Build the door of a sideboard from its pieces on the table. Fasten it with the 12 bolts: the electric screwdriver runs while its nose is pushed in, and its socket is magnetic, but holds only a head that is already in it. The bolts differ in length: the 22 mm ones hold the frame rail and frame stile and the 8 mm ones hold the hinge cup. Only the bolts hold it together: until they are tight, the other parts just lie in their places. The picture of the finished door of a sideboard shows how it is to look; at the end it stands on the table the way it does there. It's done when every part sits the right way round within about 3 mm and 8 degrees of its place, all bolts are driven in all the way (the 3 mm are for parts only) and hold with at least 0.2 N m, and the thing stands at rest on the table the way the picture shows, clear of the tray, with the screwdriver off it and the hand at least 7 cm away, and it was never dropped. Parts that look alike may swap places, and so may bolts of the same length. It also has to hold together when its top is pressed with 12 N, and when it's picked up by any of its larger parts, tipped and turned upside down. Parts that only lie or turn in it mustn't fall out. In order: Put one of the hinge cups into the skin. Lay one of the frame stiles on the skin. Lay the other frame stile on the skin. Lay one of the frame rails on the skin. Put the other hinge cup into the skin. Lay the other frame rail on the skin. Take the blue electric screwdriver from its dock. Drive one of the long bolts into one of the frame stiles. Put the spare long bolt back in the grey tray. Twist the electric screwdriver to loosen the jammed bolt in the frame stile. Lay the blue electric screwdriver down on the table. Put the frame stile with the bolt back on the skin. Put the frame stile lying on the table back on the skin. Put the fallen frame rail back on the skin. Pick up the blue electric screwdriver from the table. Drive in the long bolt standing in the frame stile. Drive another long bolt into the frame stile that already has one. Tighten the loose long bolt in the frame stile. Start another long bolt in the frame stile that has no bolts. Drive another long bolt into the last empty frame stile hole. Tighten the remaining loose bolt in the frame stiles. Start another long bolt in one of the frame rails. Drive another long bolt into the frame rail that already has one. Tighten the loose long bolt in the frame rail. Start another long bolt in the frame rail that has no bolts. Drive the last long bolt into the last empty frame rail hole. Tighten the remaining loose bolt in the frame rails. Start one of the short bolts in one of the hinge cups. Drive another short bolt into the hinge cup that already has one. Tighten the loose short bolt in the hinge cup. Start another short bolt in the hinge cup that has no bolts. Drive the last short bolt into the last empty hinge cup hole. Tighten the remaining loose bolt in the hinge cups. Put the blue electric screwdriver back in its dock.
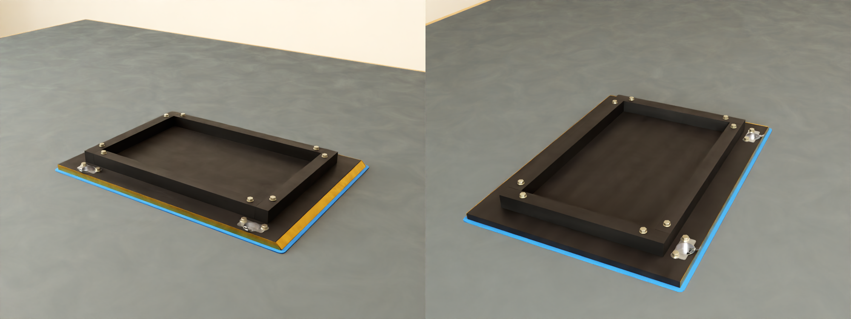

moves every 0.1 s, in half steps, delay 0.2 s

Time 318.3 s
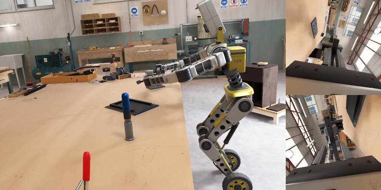C515 R525582718487501401500600501045e595578807 L513583717514500599500400500014e557567614

R543518587545496512500 L488510474486490502500
R552522590556492515500 L479522455473484502500
R557524593563490517500 L469530434462478502500e516438452
R559526592567488516500 L462536419452472499500
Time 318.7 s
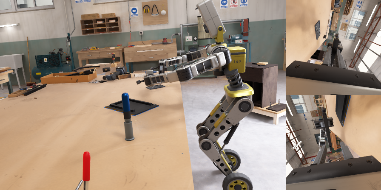C515 R532585736487525404493596526045e604568817 L511584713509508599500400508014e558565611

R560528594566484515500 L458540409448470498500
R558526595566482512500 L456540406445470495500
R558524598566480509500 L456538403445470492500
R557520599565478507500 L457536402445468489500
